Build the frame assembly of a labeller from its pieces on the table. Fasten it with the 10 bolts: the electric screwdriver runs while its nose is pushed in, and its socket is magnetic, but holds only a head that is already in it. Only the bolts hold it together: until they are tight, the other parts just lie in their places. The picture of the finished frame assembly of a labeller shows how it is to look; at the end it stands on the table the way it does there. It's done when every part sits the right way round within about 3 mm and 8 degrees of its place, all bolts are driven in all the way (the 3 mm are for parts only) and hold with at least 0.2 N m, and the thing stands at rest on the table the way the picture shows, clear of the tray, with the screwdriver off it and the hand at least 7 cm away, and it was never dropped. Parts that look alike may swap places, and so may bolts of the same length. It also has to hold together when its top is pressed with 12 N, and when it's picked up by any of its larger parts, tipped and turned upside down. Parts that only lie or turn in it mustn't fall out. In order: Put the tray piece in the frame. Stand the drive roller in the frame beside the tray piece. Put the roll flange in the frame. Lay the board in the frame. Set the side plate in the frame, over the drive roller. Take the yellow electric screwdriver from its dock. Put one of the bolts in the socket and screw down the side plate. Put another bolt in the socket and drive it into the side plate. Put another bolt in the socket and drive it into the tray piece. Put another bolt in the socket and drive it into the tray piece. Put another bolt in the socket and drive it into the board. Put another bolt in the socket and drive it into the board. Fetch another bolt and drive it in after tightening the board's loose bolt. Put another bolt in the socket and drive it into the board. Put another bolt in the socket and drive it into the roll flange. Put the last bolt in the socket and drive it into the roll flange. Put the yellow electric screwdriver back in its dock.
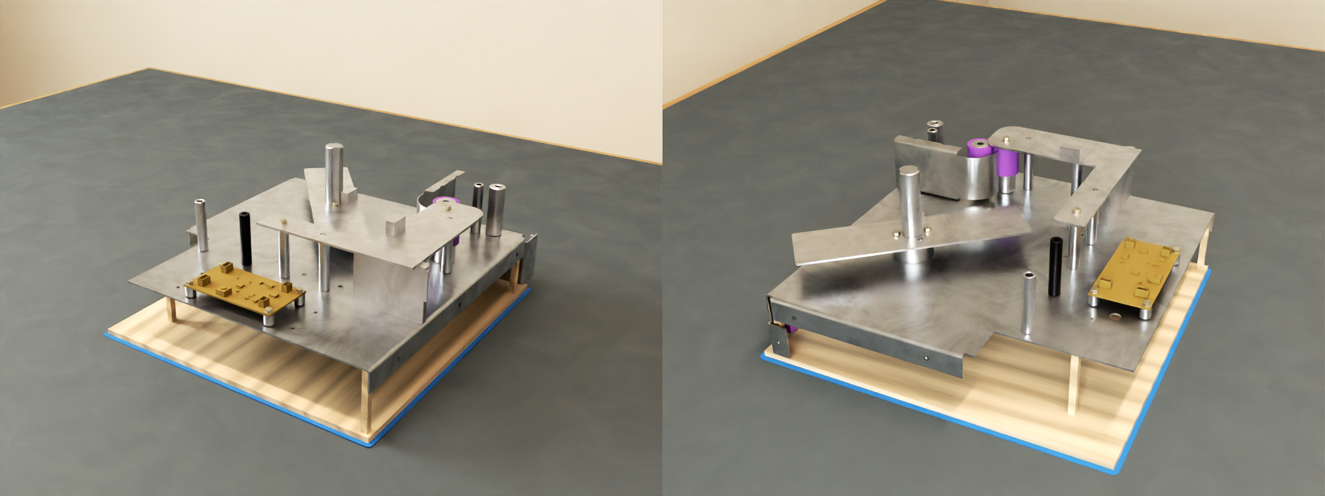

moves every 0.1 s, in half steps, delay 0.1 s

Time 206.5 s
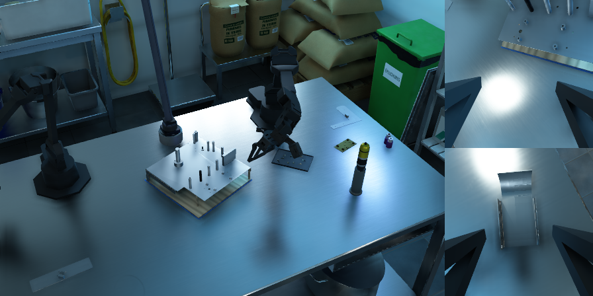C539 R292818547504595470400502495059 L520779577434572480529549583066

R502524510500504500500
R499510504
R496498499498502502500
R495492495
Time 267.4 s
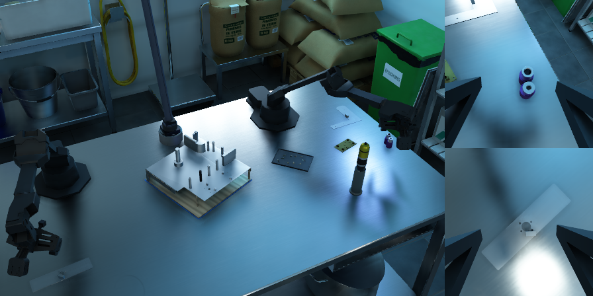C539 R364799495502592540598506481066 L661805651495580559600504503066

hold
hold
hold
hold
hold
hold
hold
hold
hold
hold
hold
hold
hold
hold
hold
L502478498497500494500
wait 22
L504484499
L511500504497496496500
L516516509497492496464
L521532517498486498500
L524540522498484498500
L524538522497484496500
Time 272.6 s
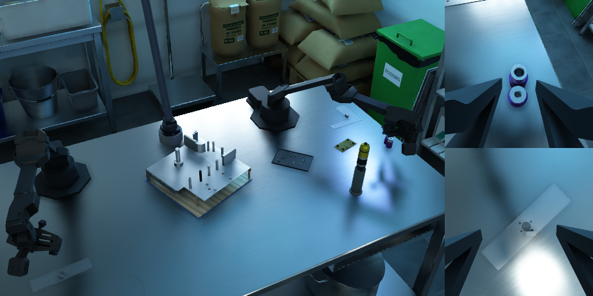C539 R364799495502592540598506481066 L664816656488580558599505514030

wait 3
L504478499499500494500
hold
hold
L504478497497500494500
L506474499495500493500
L507472503
L508476509494498491500
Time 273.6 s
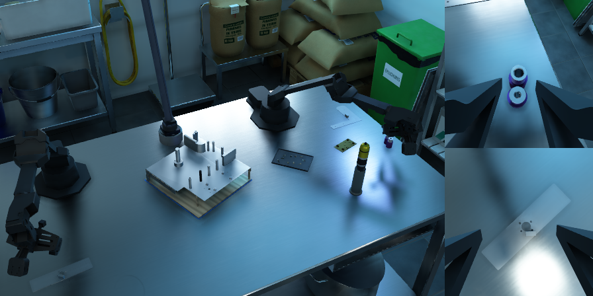C539 R364799495502592540598506481066 L665816656488580559599505514030

L507478515
L505484519
L504488522
L503488520496498490500
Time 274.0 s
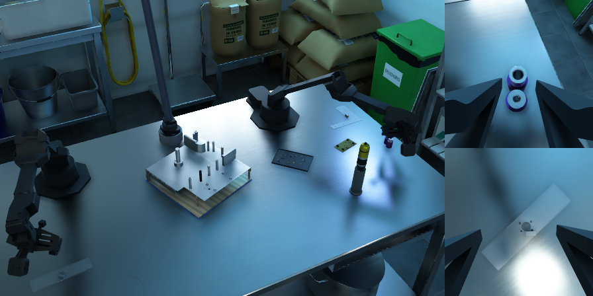C539 R364799495502592540598506481066 L664819658488580558599504515030

L503484516
L504478510
L505472505
hold
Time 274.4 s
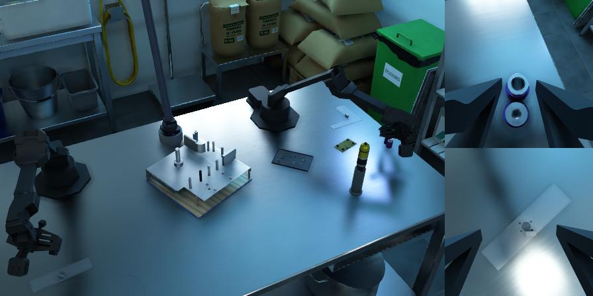C539 R364799495502592540598506481066 L664823661488580559599504515030

L508466499495498493500
L508470499497498494500
L506476499497498494470
hold
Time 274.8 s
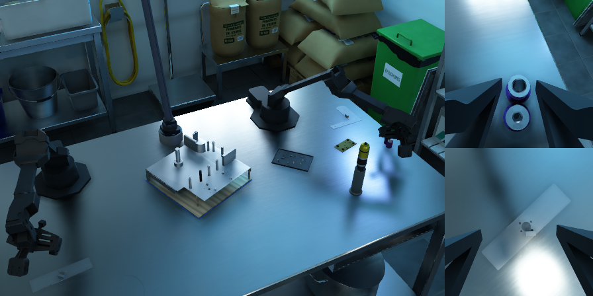C539 R364799495502592540598506481066 L663823661488580559599504515029

hold
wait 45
R510484498495500497500 L508470497
R527490502497500494500 L511454496496500490500
R552498505498500488470 L511438496
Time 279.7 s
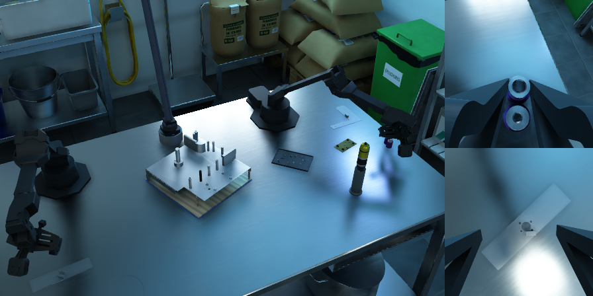C539 R364799495502592540598506481066 L663822661488580559599504516017

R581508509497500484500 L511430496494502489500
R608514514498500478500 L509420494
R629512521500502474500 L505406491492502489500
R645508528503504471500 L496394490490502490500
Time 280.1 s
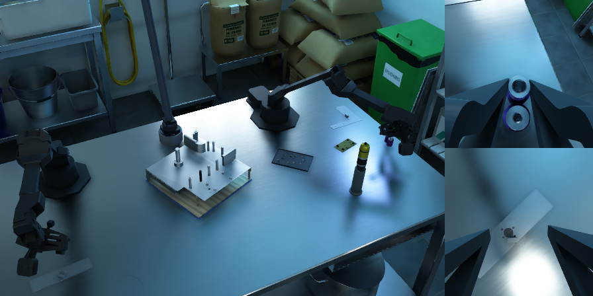C539 R375801497510591540598498480042 L664819661488580559599504515017

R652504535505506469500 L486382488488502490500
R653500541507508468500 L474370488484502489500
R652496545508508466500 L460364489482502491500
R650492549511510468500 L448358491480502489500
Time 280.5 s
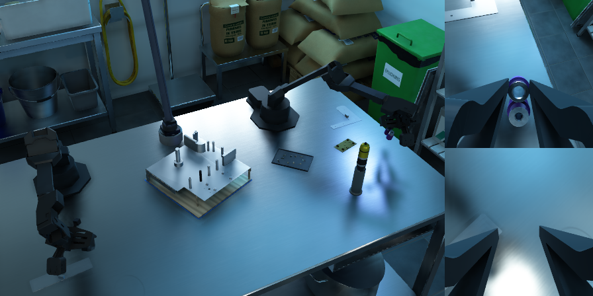C539 R398803502526587542596484475036 L661806660490583555599502514018

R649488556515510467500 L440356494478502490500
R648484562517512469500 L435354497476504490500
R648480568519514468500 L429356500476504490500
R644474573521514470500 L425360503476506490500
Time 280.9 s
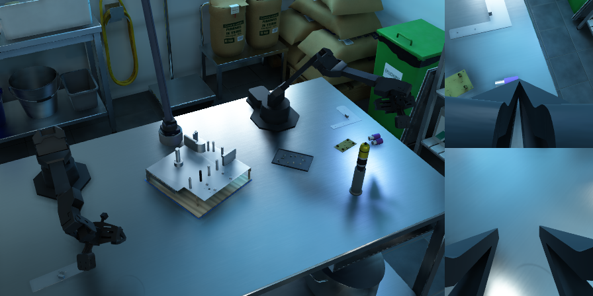C539 R421803511542578547590471468036 L653788659493588547599501513000

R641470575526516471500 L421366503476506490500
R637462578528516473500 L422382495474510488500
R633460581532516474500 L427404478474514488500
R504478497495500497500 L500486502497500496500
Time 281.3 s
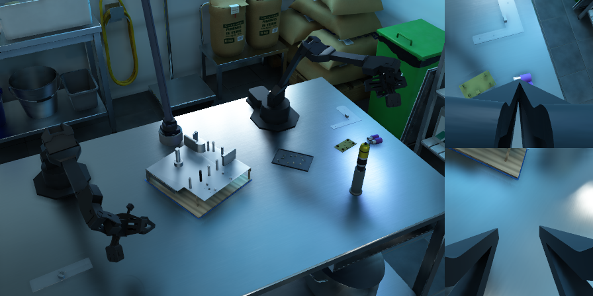C539 R443800522556564553582465455036 L641771659497593536600499510000

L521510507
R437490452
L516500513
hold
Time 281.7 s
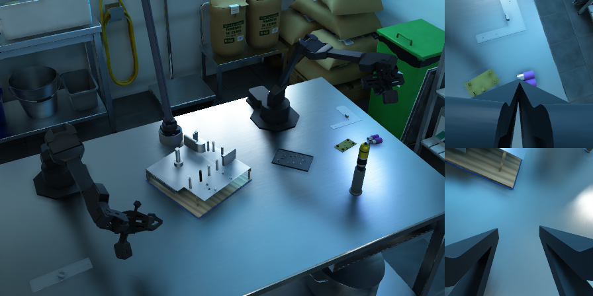C539 R440801521555566552583466456036 L643772659497593537599499511000

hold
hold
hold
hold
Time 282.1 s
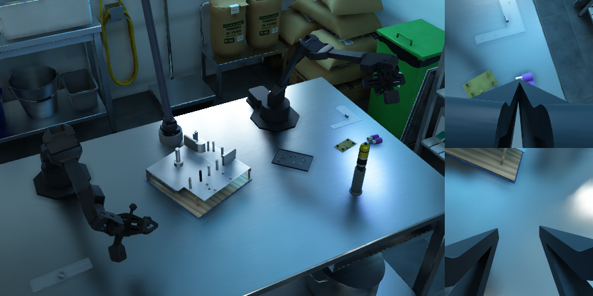C539 R440801521554566552583466456036 L643772659497593537599499511000

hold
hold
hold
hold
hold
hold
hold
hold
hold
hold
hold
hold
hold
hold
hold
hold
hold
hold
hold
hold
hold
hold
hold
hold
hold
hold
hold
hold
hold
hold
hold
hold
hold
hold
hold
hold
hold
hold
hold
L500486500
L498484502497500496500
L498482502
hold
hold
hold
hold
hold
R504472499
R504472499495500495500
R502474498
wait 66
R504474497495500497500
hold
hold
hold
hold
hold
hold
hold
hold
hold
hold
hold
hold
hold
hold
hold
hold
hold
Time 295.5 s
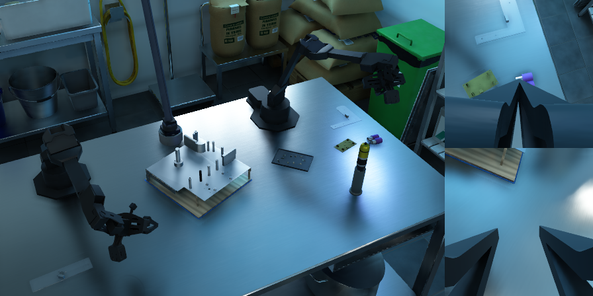C539 R440801521554566552583466456036 L643772659497593537599499511000

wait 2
L498484502497498494500
L503488504496492489500
L507494505495482483540
L513508504494472475540
L515518508491462469540
L519532507489450461540
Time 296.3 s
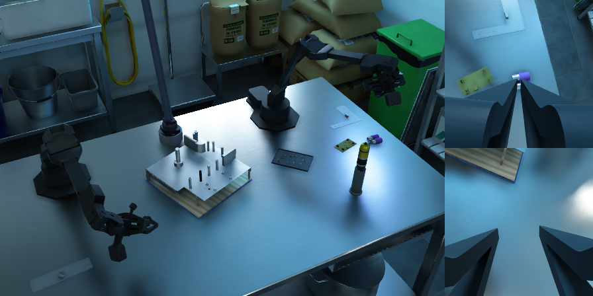C539 R440801521554566552583466456036 L644776659499593536597493521012

L523542506486438456539
L523550506482430452500
L523556506477426451500
L519558507476424451500
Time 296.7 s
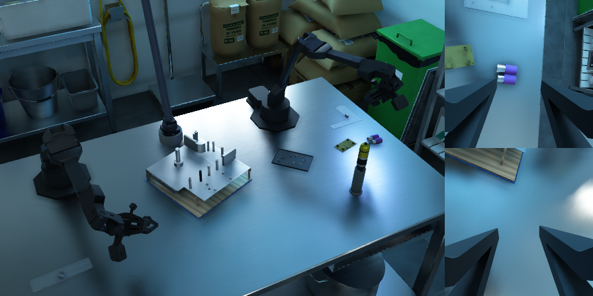C539 R440801521554566552583466456036 L647787659507594532580476555048

L515558506472422452500
L509558505470422454500
L505556503466422457500
L499556504465422461500
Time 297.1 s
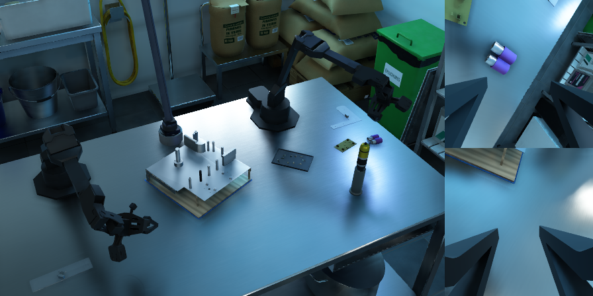C539 R440801521554566552583466456036 L649800660516595525540470587056

L495556505461422464500
L491554506460422466500
L489550504460426470500
L488536502463434474500
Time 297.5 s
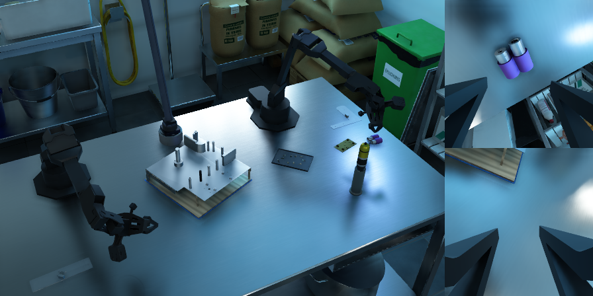C539 R440801521554566552583466456036 L647813661524596516492486599056

L492522499468446479500
L498506498475462482500
L502494500484476487500
L504488499490488491500
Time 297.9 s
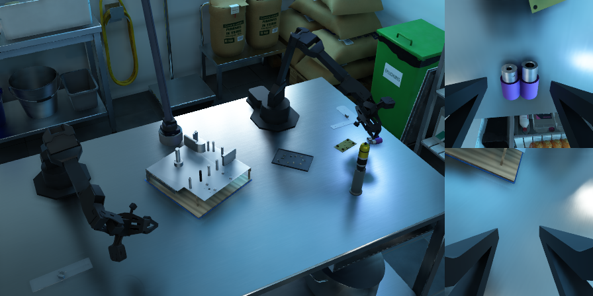C539 R440801521554566552583466456036 L645820661528596509462502592056

L506484497495496495500
L508482497497500496500
hold
L508482497
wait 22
